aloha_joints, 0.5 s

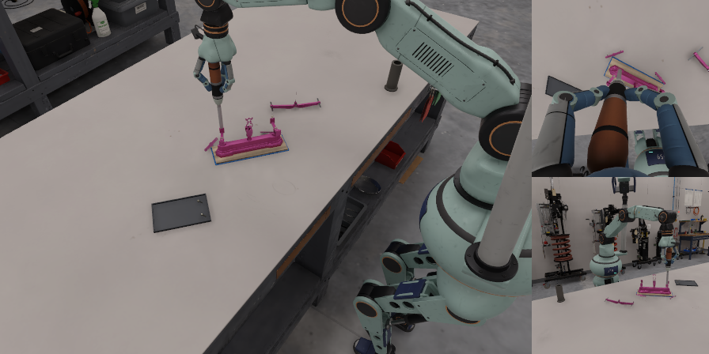R joints -11 47 47 0 75 141, 643 130 224, 3 3 -100, -64 -77 -4, 21, tips 0 -26 145, 14 6 143, -14 7 143. Torso joints 253. Base. Camera -13 787 836, 42 -55 -73, -80 -60 -1
[-0.190, 0.821, 0.819, -0.007, 1.310, 2.458, 0.15, 0.000, -0.026, 0.145, 0.014, 0.006, 0.143, -0.014, 0.007, 0.143, 0.253, 0.000, 0.000, 0.000]

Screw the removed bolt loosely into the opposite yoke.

[-0.192, 0.814, 0.825, -0.007, 1.307, 2.461, 0.05, 0.000, 0.004, 0.128, -0.009, -0.013, 0.123, 0.006, -0.012, 0.126, 0.253, 0.000, 0.000, 0.000]
